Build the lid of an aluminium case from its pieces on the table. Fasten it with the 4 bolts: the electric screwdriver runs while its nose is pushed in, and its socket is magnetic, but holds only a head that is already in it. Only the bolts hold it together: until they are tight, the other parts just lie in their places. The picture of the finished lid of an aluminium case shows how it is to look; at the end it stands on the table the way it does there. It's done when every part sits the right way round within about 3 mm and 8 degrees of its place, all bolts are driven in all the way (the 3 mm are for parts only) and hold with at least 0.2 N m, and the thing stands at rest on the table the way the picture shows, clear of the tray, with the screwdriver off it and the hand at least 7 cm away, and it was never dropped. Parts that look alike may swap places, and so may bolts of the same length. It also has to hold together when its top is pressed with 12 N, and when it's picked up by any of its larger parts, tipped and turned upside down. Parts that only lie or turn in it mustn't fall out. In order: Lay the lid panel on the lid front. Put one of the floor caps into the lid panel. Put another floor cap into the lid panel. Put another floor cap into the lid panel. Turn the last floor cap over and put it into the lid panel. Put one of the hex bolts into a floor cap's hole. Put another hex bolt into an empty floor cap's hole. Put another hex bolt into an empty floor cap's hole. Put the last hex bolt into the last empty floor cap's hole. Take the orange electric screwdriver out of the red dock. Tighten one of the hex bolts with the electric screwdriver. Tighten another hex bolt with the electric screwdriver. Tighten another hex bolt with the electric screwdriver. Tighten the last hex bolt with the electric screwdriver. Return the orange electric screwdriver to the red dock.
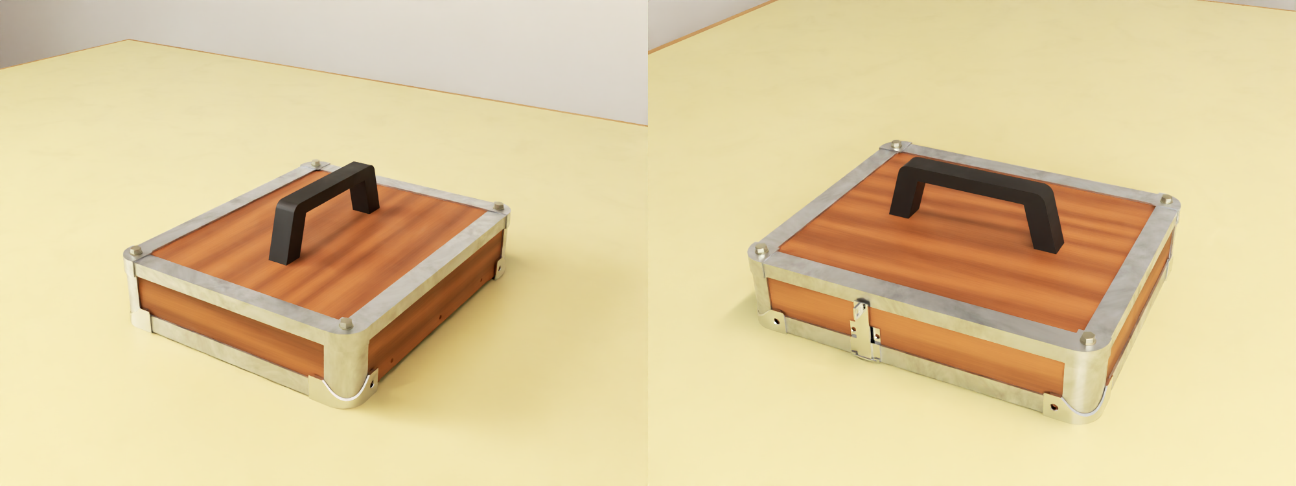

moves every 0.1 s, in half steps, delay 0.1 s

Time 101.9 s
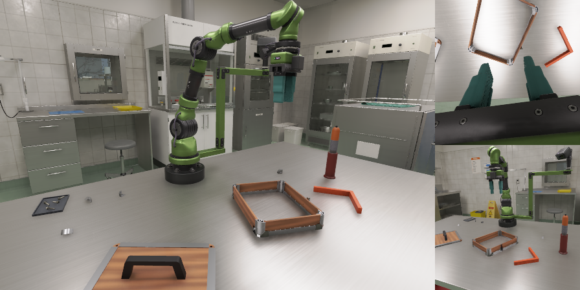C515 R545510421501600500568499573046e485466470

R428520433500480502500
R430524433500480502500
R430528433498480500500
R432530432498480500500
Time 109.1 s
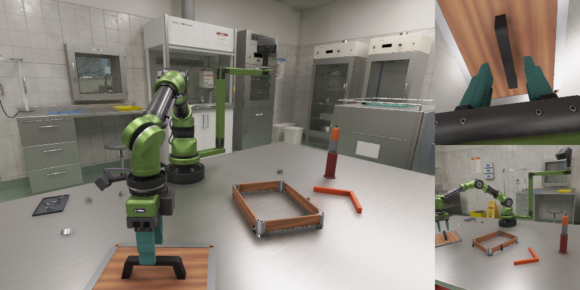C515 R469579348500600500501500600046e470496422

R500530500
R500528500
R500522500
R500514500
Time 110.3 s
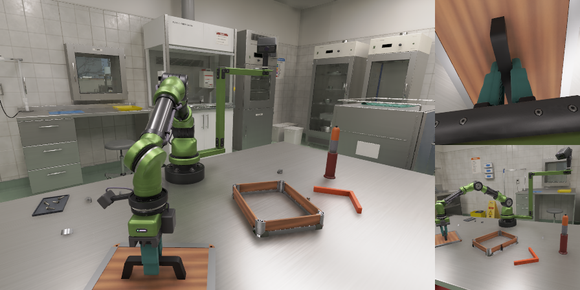C515 R469587348500600500501500600015e470499420

hold
hold
hold
hold
hold
hold
hold
hold
hold
Re490498502
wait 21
R500496500
R500488500
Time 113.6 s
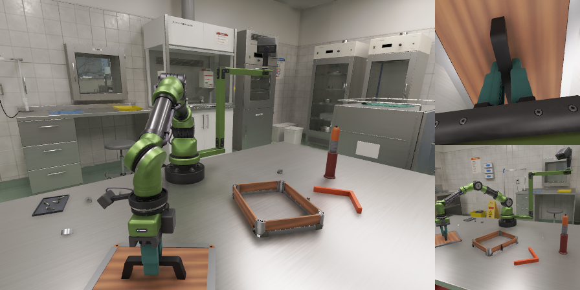C515 R469587348500600500501500600015e468499420

R502474502
R509456507498504500500
R521448519498510500500
R540444536500520500500
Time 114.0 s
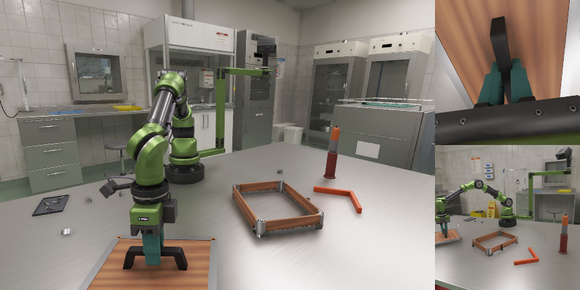C515 R471579350500600499504501600015e470494423

R557448551502528500500
R565454560500532500500
R567464564500532500500
R569470563500534500500
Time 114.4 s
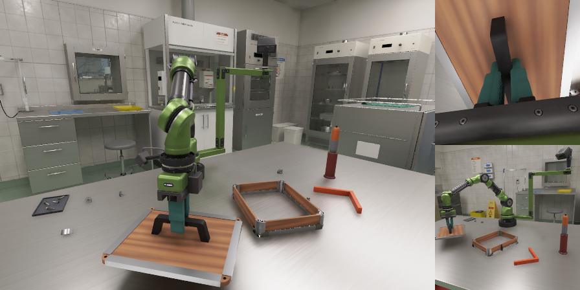C515 R483570361500600499525501597015e475485432

R569474563502536500500
R570478565502536500500
R570480565500536500500
R572484565500536500500
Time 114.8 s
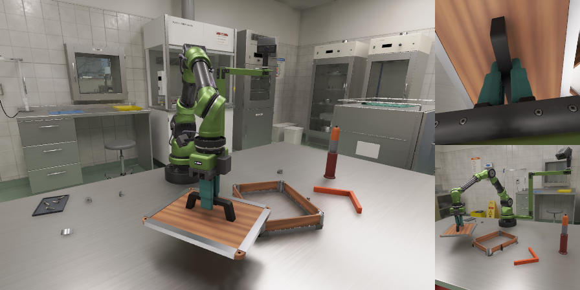C515 R498566375500600500550500587015e481477443

R574488565502534500500
R572492565502536500500
R572494567500536500500
R570494567500536500500
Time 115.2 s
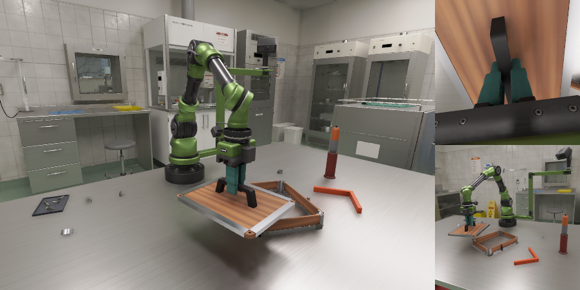C515 R516563391499600500574501567015e487471455

R570498567500536500500
R572502567500536500500
R572508567502536498500
R570514567502536498500
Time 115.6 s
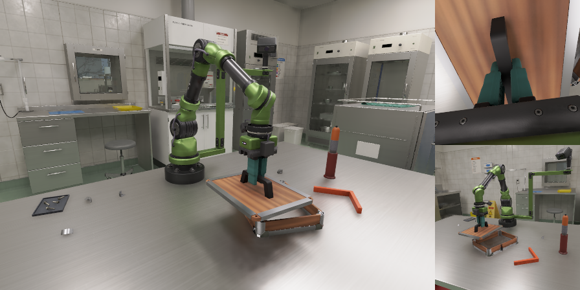C515 R531564406500600500590500544015e491470462

R565520562500534500500
R555528552500528500500
R540530536500520500500
R524526520500510500500
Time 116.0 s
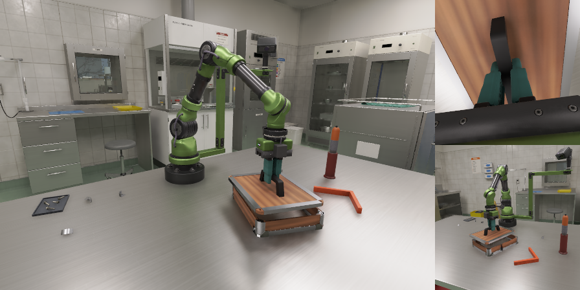C515 R542570417500600500597500525015e495471464

R510518509
hold
hold
hold
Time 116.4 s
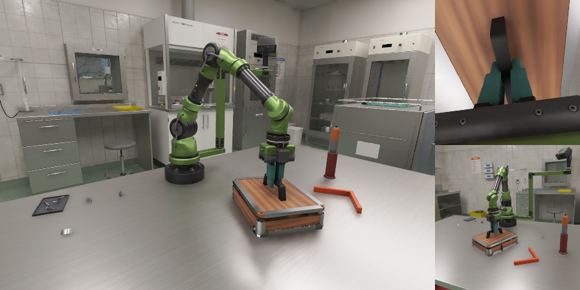C515 R545573418500600500597501523015e498473464

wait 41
R500500500500502500500
R500504500
R500506500502502498500
R500506500
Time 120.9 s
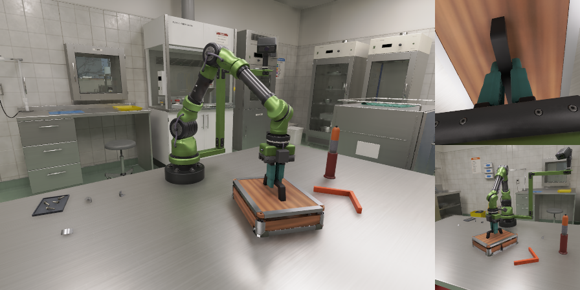C515 R545574418500600500598500522015e498473464

R500506500500500500500
R500506500
R500504500
R500504500
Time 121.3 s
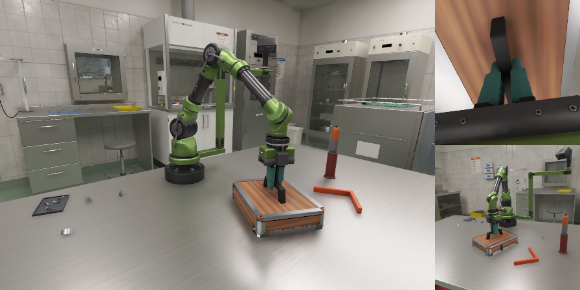C515 R545575418500600500598500521015e499473463

hold
R500502500
R500502500
hold
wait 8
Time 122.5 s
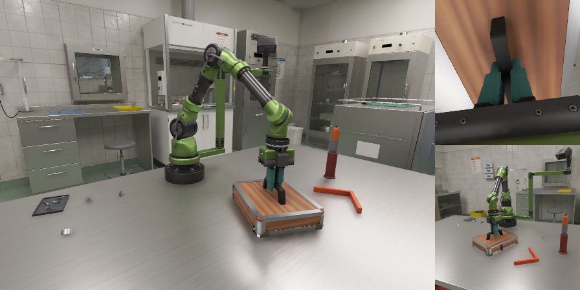C515 R545576418500600500598500522015e499473463

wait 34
R500504500500502500531
hold
hold
hold
hold
hold
hold
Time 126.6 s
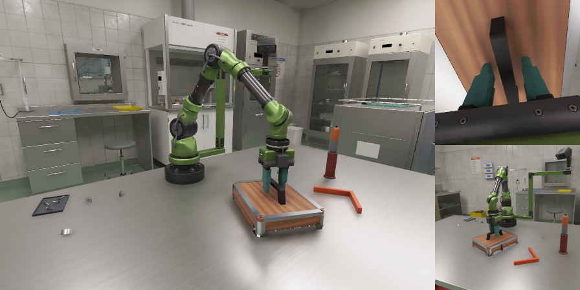C515 R545577418500600500598500521046e499474463

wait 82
R500498500
R500490500
R500480500500498500492
R498468500
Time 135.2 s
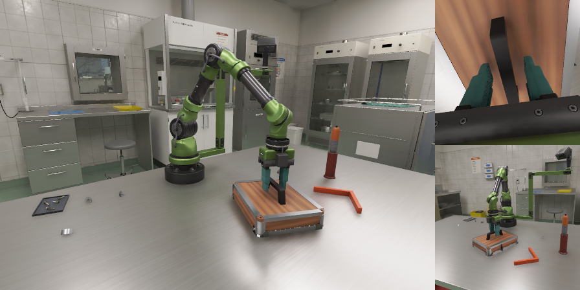C515 R545575418500600500598500521046e498473464

R496456499500500500500
R474452492
R447460487498500498500
R422470483496500499500
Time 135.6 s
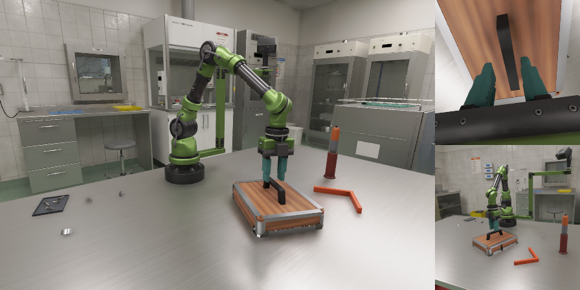C515 R540566417500600499598500521038e492469467

R407478479496498499500
R403486476496498499500
R401490476496500501500
R401494476494500501500
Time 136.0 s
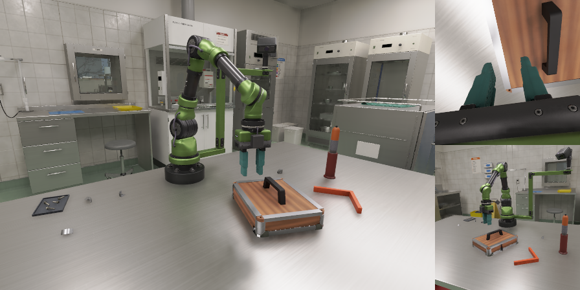C515 R520562413502600496597499522038e480465471

R401496476494498499500
R401498478496498499500
R401502478496498499500
R401504478494500501500
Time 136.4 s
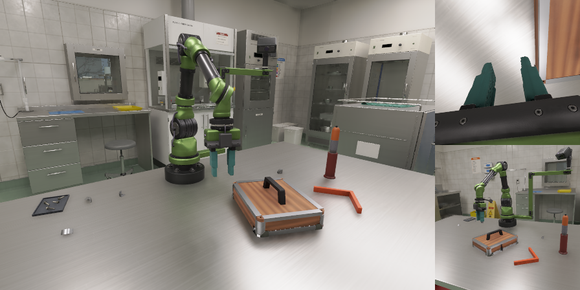C515 R499561407503600492597499523038e472463475

R401504476494500501500
R401506476496498499500
R401508478496498499500
R401508478494500499500
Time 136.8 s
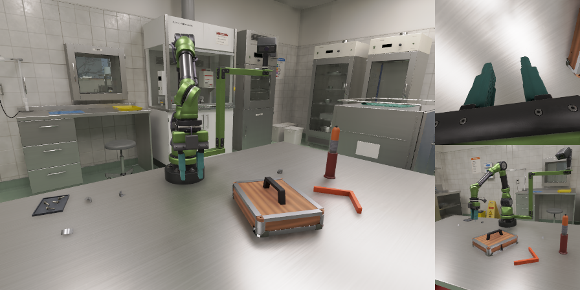C515 R477562402505599488597498524038e468463475

R401508476494500499500
R401512476494498501500
R401516478494498501500
R401518478
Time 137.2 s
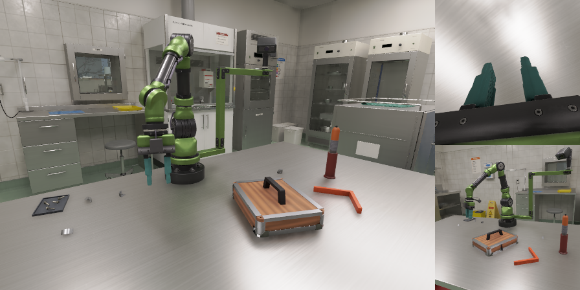C515 R455564397505599484597499525038e468464468

R401518478496498499500
R403520478494498499500
R405522477494498499500
R405526477494498499500
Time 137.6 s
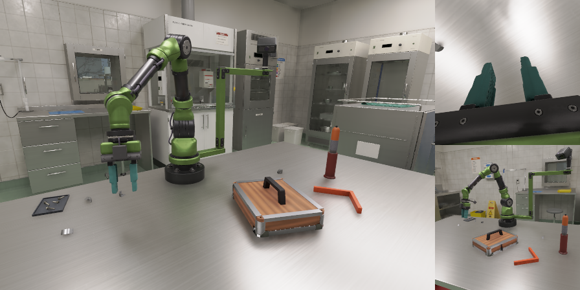C515 R433569392507598480597499526038e463468456

R405528477494500501500
R409532477494500501500
R413538478494498499500
R426546480
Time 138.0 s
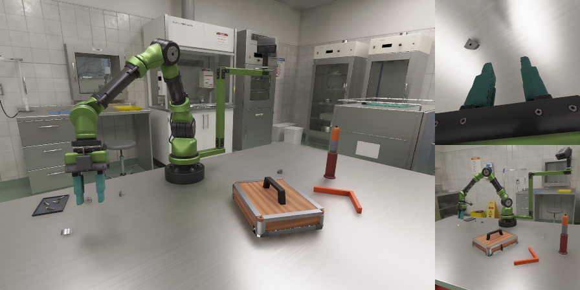C515 R413575387508597477596499527038e453476444

R442548483496500501500e469544450
R465540487
R487530492
R495516497
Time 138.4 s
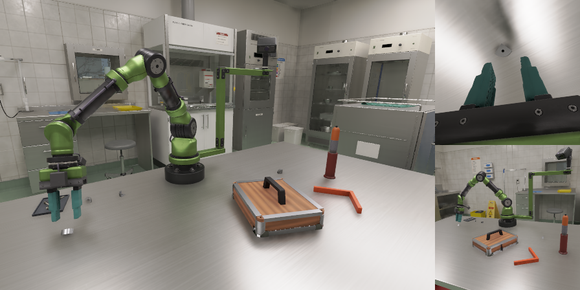C515 R402585384508596475596499527038e447483436

hold
hold
hold
hold
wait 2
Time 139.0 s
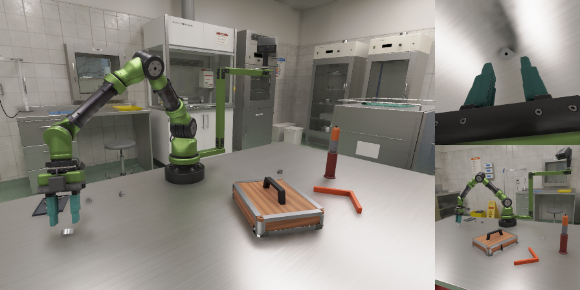C515 R401586384508596474596500527038e447483436

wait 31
R502504500
R502512498500498500500
R503518495
R501520496
R502518498
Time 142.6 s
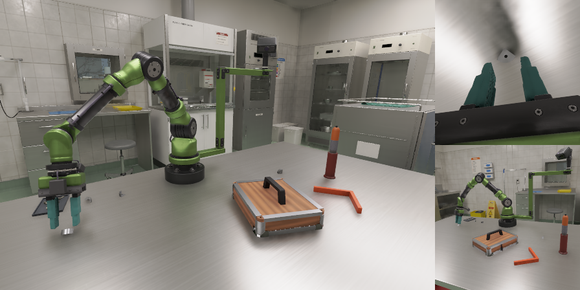C515 R402588384508596475596500528038e447484435

R500516498
R500512498
R500508498500500500497
hold
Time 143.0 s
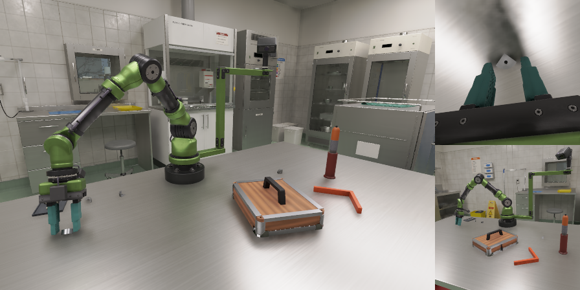C515 R402592383508596475596500528038e445486433

hold
hold
R502500500500500500497
hold
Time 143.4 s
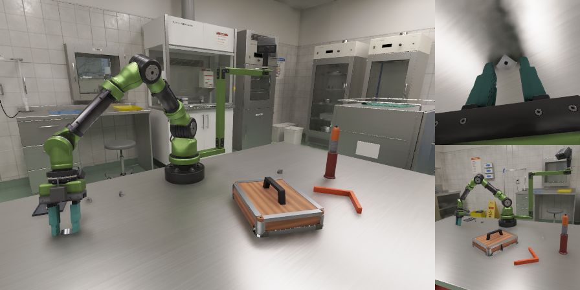C515 R402592383508596475596500528032e445486433

R500500500500500500497
hold
R500500500500500500497
hold
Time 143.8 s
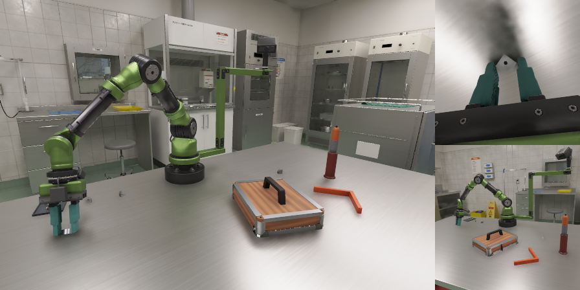C515 R402592383508596475596500528029e445486433

R500500500500500500497
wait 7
Re464488528
hold
hold
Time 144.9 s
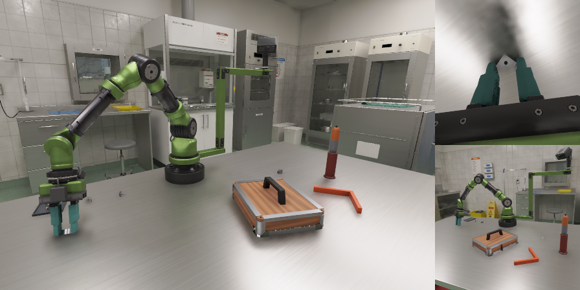C515 R402592383508596475596500528027e442485435

hold
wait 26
R500498500
R500490502
R506476501502502500500e522490500
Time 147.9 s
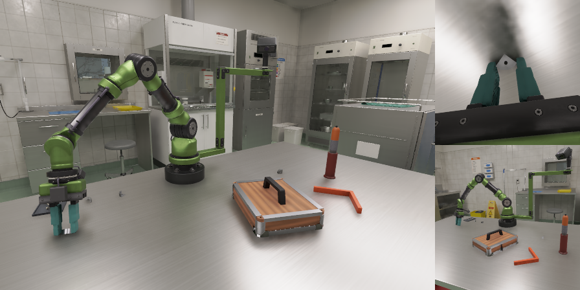C515 R402591383508596475596500528027e441484437

R520458499504504499500
R542448497506506497500
R564450497509512494500
R585456496515516493500
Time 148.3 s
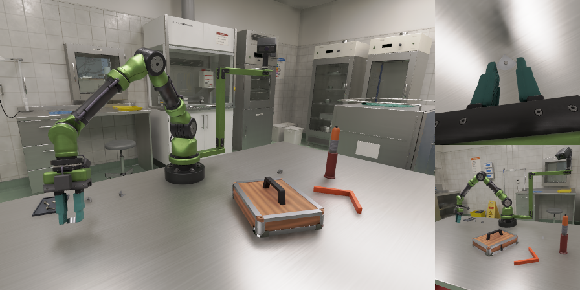C515 R411581383509597478597496522027e451479439

R595464496517518493500
R599470496517518493500
R601476497517518493500
R603480497517518493500
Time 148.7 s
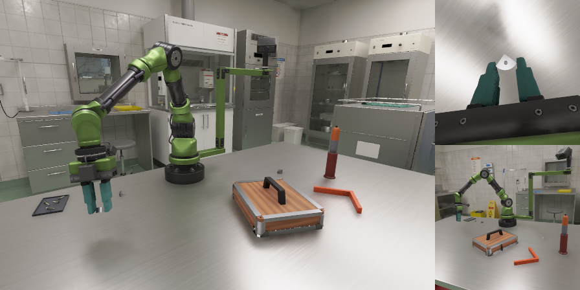C515 R432574382511599489599489508027e463475442

R605484497517518495500
R605484497517520495500
R603486499517520495500
R605488497519518495500
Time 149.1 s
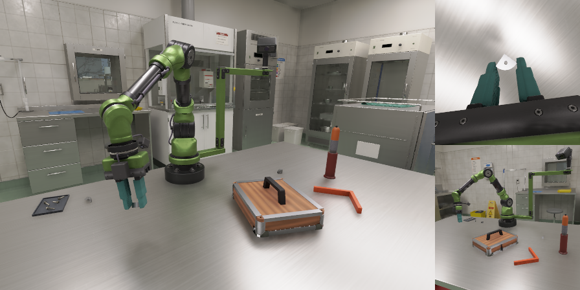C515 R455571382514599501599486492027e473475444

R605492497520518497500
R605494499518520497500
R605496497518520497500
R603498497518518497500
